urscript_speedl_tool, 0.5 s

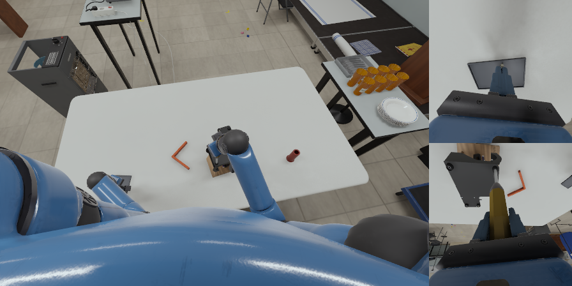R 2 640 322, -26 88 39, -83 0 -56, 36. L -490 927 210, -6 100 7, -35 5 -94, 2. Base. Camera 977, 0 89 46, 100 0 0

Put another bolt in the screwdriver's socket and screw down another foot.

speedl(in_tool([0.002, 0.000, 0.002, 0.00, 0.00, 0.00]), a=5) # right
rq_move(183) # right
speedl(in_tool([0.144, -0.153, -0.056, 0.39, 0.67, -0.51]), a=5) # left
rq_move(255) # left
set_base([0.000, 0.000, 0.000])
